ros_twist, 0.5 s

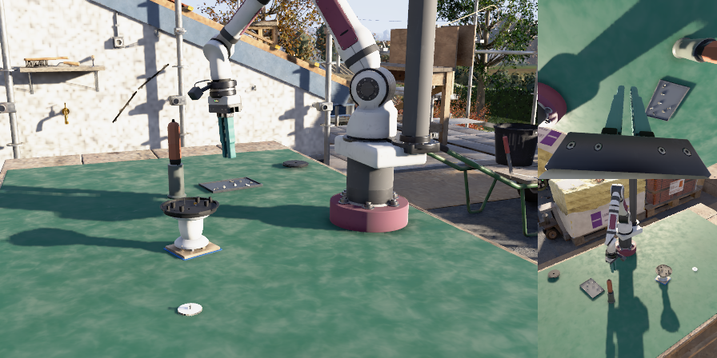R 245 -248 124, -7 5 -100, 32 -95 -6, 11. Camera 615 1044 391, -33 -91 -24, -94 34 -1

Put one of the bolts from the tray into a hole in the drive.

twist: {linear: {x: -0.106, y: -0.182, z: -0.094}, angular: {x: -0.05, y: 0.10, z: -1.38}}
gripper: {position: 0.011}
